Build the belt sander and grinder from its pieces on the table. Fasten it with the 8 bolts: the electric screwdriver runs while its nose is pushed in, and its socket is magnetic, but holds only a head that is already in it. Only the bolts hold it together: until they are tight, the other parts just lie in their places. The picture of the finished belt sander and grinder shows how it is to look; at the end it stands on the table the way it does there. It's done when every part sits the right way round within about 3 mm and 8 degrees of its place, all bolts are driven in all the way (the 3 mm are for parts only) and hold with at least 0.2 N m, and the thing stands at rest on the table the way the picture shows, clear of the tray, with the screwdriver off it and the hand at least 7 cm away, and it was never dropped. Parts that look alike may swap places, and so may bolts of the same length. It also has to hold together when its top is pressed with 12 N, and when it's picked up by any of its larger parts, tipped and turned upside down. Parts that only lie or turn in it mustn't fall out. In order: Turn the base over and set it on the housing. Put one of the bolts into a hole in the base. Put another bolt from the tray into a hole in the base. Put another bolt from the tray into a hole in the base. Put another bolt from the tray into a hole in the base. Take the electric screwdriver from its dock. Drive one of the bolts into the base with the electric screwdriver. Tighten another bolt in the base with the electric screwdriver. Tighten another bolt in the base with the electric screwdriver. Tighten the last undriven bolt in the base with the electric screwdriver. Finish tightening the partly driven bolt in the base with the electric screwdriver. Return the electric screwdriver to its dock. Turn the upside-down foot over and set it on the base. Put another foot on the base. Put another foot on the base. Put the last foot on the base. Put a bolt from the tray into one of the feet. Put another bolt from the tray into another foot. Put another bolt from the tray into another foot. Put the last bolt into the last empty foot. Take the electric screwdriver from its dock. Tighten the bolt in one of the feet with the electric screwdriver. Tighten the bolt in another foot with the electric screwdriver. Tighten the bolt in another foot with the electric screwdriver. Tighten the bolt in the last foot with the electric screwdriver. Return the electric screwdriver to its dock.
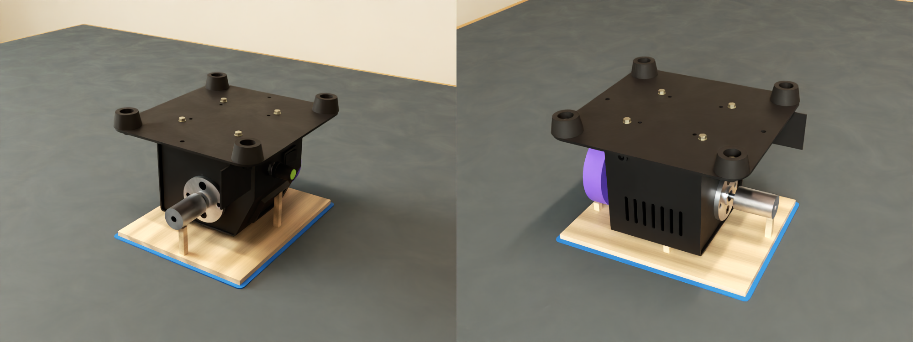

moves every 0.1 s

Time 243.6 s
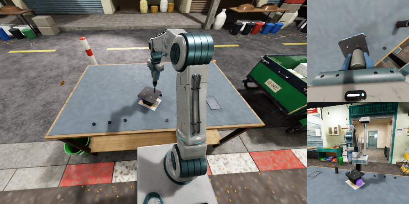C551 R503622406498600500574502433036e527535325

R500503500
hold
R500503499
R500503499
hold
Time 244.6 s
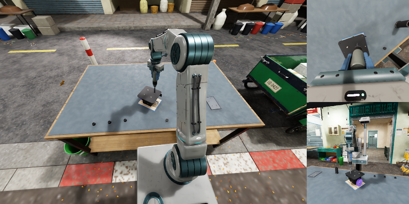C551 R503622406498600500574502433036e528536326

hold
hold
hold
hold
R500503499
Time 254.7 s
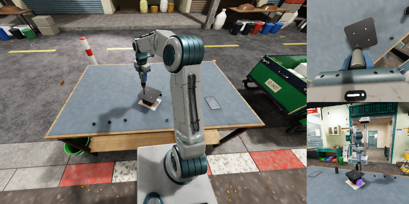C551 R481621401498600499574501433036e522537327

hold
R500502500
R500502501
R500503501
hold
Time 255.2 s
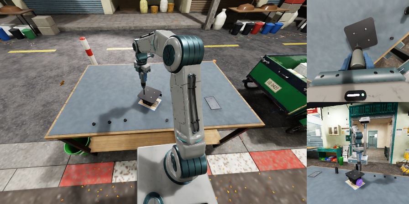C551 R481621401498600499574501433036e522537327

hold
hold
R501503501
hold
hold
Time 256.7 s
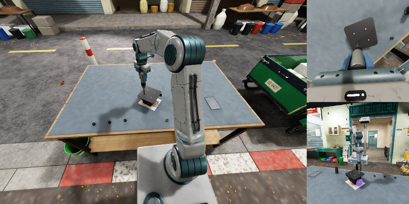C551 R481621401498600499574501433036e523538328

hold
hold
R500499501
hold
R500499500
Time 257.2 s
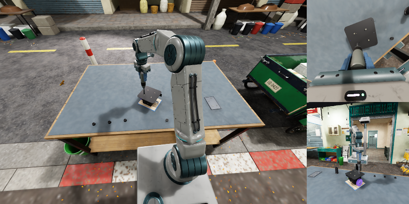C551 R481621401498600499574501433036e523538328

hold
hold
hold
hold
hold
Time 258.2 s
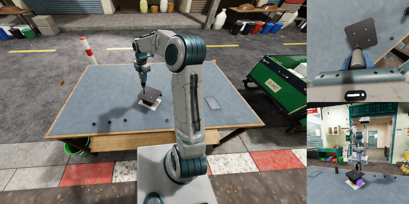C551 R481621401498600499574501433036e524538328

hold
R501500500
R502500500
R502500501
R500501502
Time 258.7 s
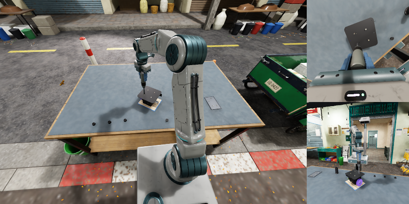C551 R482621401497600499574501433036e524538328

R499501501
R498501500
R498500499
R498500498
R500500498
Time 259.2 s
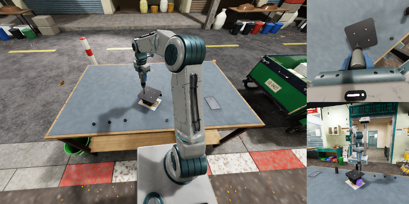C551 R481621401499600499574501433036e523538328

R501500498
R502500499
R502500500
R501500501
R500500502
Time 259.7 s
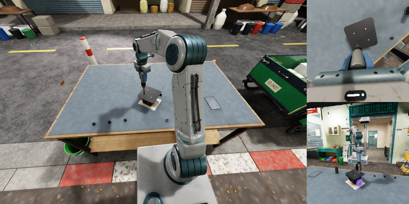C551 R482621401497600499574501433036e524537328

hold
hold
hold
hold
Re503500502
hold
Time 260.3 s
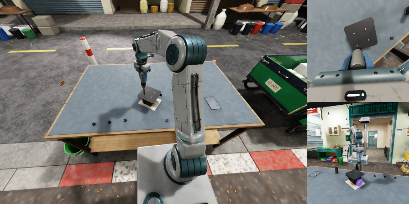C551 R481621401498600499574501433036e524538328

hold
hold
hold
hold
hold
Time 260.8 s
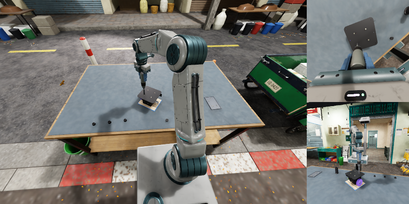C551 R481621401498600499574501433036e525538328

R500499501
hold
hold
hold
hold
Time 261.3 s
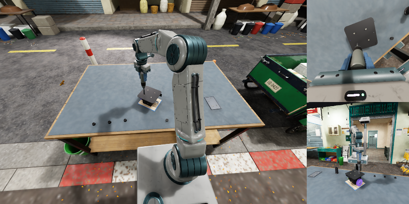C551 R481621401498600499574501433036e525538328

hold
hold
hold
hold
hold
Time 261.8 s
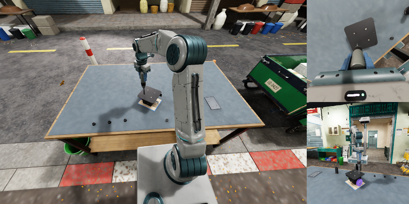C551 R481621401498600499574501433036e525538328

hold
hold
hold
hold
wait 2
R501500500
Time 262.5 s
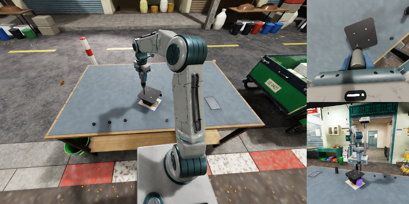C551 R481621401498600499574501433036e525538328

R501501500
R500503500
R500503500
hold
R500503501
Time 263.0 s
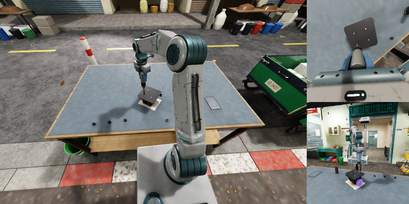C551 R481621401498600499574501433036e525538329

hold
hold
R500503500
hold
R501502500
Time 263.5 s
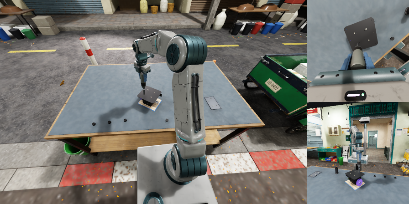C551 R481622401498600500574501433036e525538328

hold
hold
hold
hold
Re502502502
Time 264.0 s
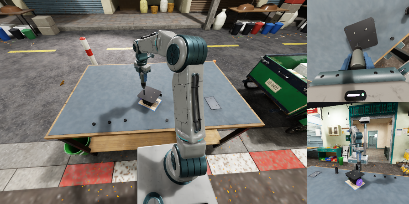C551 R481622401498600499574501433036e525538329

hold
hold
hold
R500503500
R500504500
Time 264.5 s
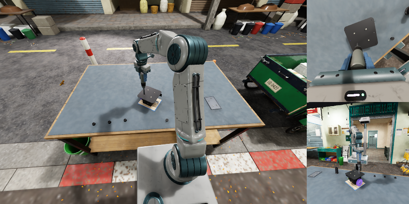C551 R481622401498600499574501433036e526538329

hold
R501504500
R501505500
hold
hold
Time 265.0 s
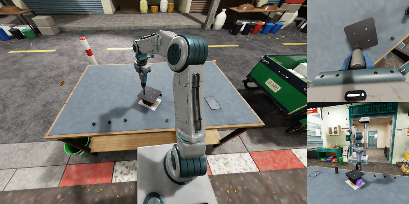C551 R481622401498600500574501433036e526538329

hold
R500505500
hold
hold
hold
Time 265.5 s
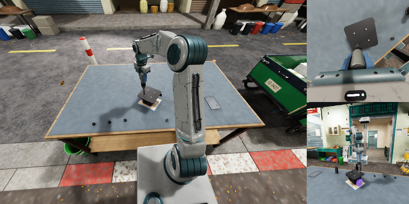C551 R481622401498600500574501433036e525538329

R501505500
hold
hold
hold
R500505500
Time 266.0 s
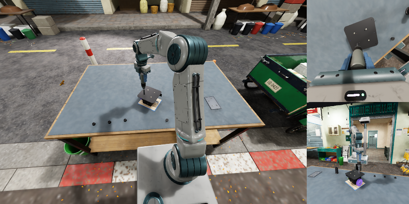C551 R481623401498600500574502433036e526538329

hold
hold
hold
R501505500
hold
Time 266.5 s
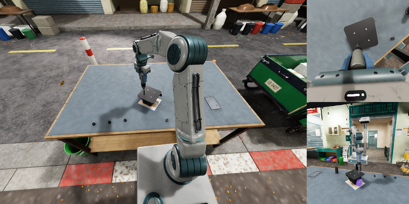C551 R481623401498600500574502433036e525538329

hold
R500505500
hold
hold
hold
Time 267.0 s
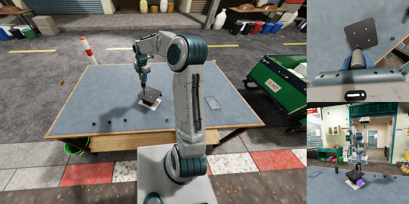C551 R481623401498600500574501433036e525538329

R501505500
hold
hold
R500505500
hold
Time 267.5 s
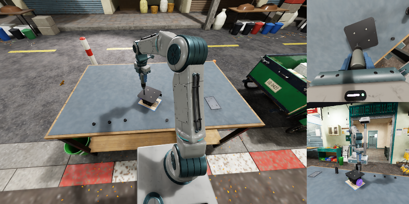C551 R481623401498600500574501433036e526538329

hold
Re504502504
hold
hold
hold
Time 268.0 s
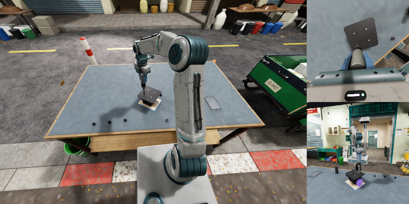C551 R481623401498600500574501433036e527539330

R500505500
hold
hold
hold
R500505500
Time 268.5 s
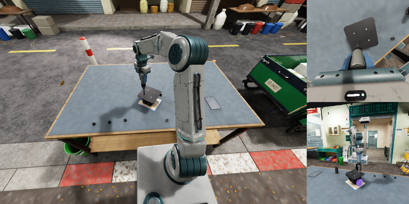C551 R481623401498600500574501433036e527539330

hold
hold
hold
hold
hold
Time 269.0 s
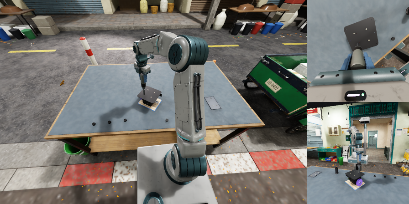C551 R481624401498600500574501433036e527539330

hold
hold
hold
hold
hold
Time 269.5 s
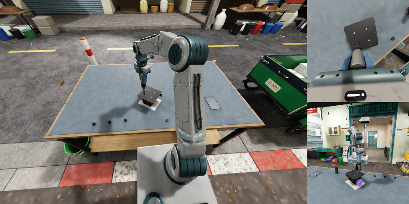C551 R481624401498600500574501433036e527539330

R501505500
hold
hold
hold
hold
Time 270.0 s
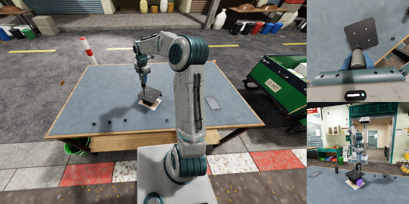C551 R481624401498600500574502433036e527539330

hold
hold
hold
hold
hold
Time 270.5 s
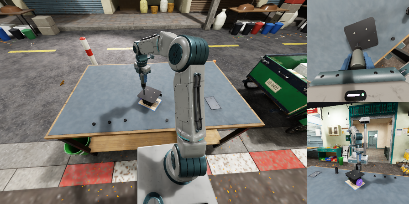C551 R481624401498600500574502433036e527539330

hold
hold
hold
hold
R500504500
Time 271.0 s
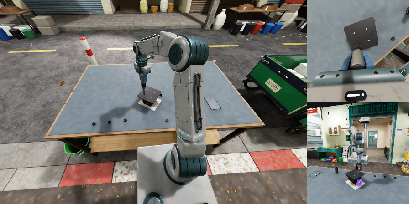C551 R481624401498600500574502433036e527539330

R500497500
R500490501
R502484505500500499500
R504478511
R506485518
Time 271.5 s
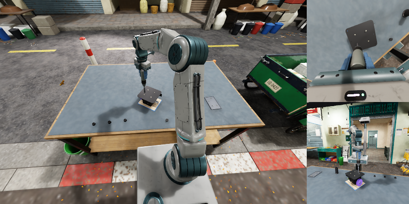C551 R482617404499600500574501433036e527539330

R508495522
R508501521
R506502516
R503505509
R501507504
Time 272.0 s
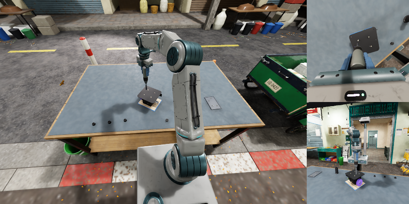C551 R485619412499600499574501433036e526544336

hold
hold
hold
R500499499
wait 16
R501498500
R503499500
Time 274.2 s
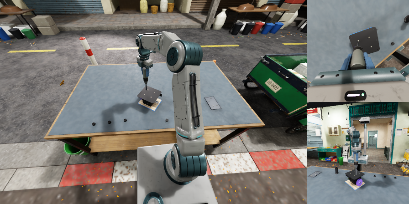C551 R485619412499600499574501433036e526544336

R504499500
R505499501
R505499503
R504499503
R504499503
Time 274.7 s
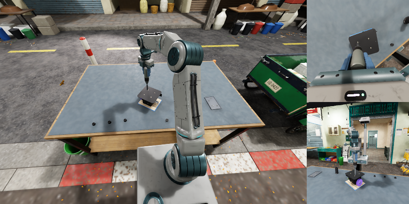C551 R487620413499600499574501433036e527545336

R504499502
R504499502
hold
R501499500
hold
hold
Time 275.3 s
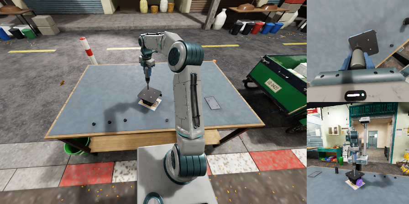C551 R489620414499600499574501433036e528545337

R500500500
hold
R501500500
R501500500
R500501500
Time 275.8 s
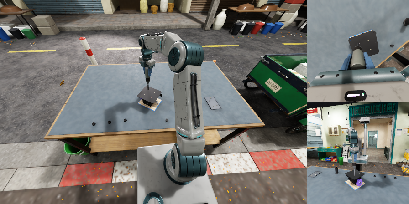C551 R489621414499600499574501433036e528545337

hold
R500499500
hold
hold
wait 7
R500499499
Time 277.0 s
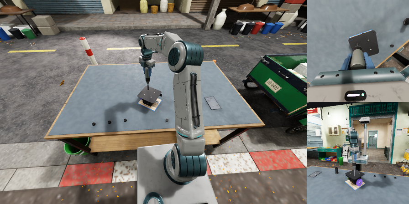C551 R489621414499600499574501433036e528545337

R499499499
R499499499
R499499499
R499500499
hold
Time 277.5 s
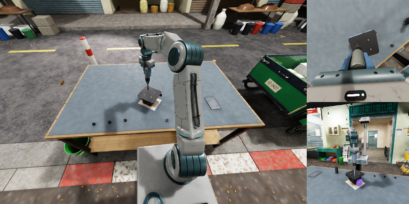C551 R489621414499600500574501433036e528545337

R499499499
R500499500
hold
R500500500
hold
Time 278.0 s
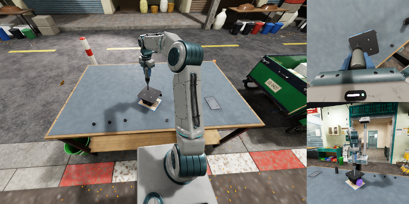C551 R489621414499600500574501433036e528545337

hold
hold
hold
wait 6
R499500499
hold
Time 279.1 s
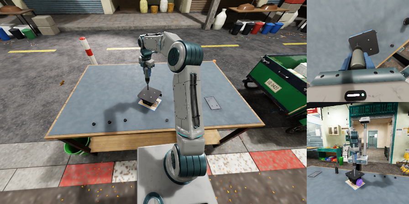C551 R488621414499600500574501433036e527545337

hold
R500500499
R501500499
R502501499
hold
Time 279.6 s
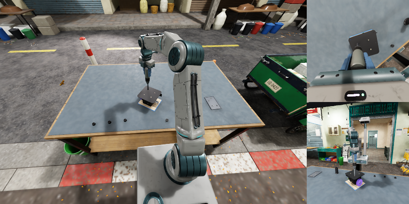C551 R489621414498600500574501433036e528545337

R501500501
hold
R499501501
hold
R499500500
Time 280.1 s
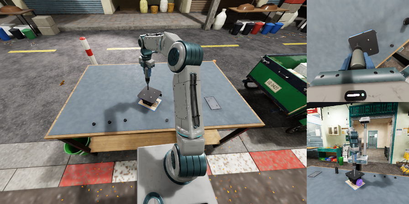C551 R489621414499600499574500433036e528545337

hold
R500500499
hold
hold
hold
hold
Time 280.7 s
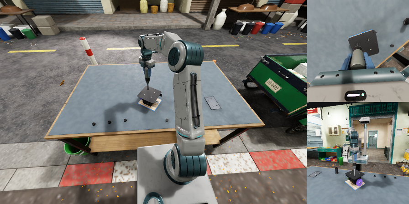C551 R489621414499600500574501433036e528545337

hold
hold
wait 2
R500501500
R500502500
R499503500
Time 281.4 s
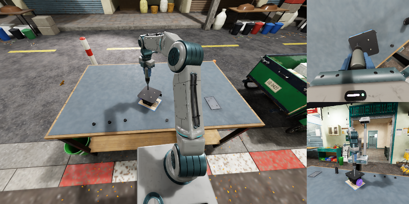C551 R489621414499600500574501433036e528545337

hold
R500503500
hold
R500503500
hold
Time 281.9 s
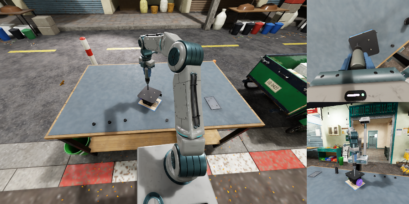C551 R488621414498600500574501433036e528545337

hold
R500502500
hold
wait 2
R500502499
hold
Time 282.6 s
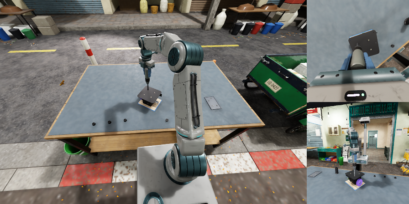C551 R489622414499600500574501433036e528545337

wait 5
R500503500
R500504500
hold
R500504500
hold
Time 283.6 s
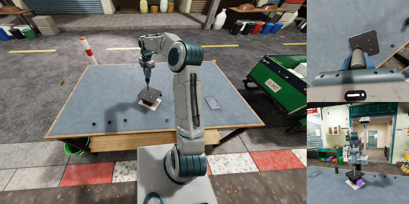C551 R489622414499600500574501433036e528545338

R500504500
R500504499
R500505499
hold
R500504500
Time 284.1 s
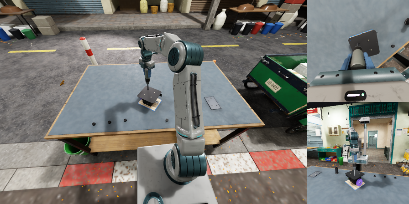C551 R489623414499600500574501433036e528545338

R500504500
hold
R500505500
hold
hold
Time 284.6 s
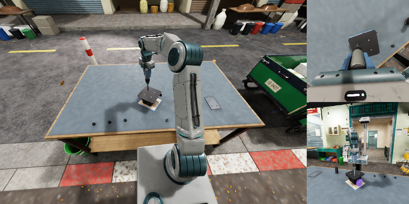C551 R489623414499600500574501433036e528546338

hold
R500505499
hold
hold
hold
